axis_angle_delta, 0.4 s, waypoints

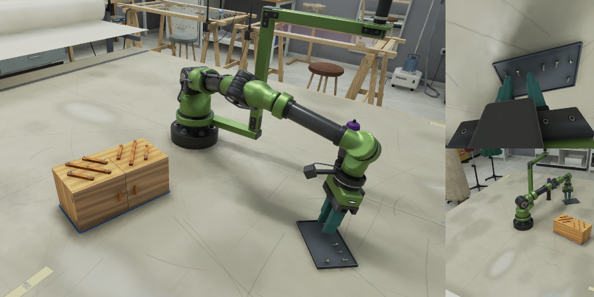R 202 538 791, 8 -11 -99, 82 57 0, 26. Camera 879 607 1348, -75 -42 -51, -52 85 6

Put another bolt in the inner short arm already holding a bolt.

position: 0.1 0.0 -0.3; gripper: 1.9
